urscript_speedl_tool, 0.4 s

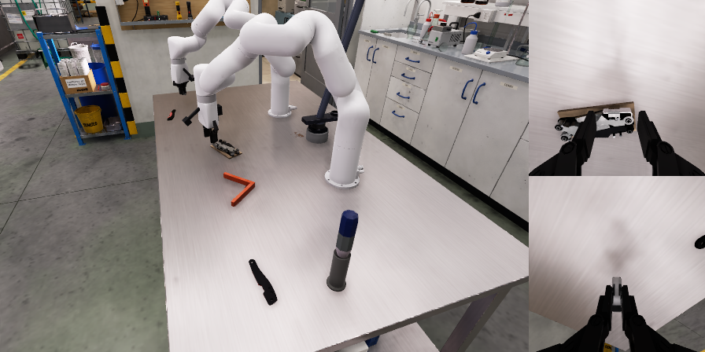R -474 573 1735, 0 100 0, -56 0 -83, 11. L -226 571 1153, 0 100 0, -55 0 84, 54. Camera 645, 0 56 83, 100 0 0

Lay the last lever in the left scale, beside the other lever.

speedl(in_tool([0.083, 0.056, -0.033, -0.10, 0.16, 0.41]), a=5) # right
rq_move(255) # right
speedl(in_tool([0.000, 0.000, 0.000, 0.00, 0.00, 0.00]), a=5) # left
rq_move(102) # left
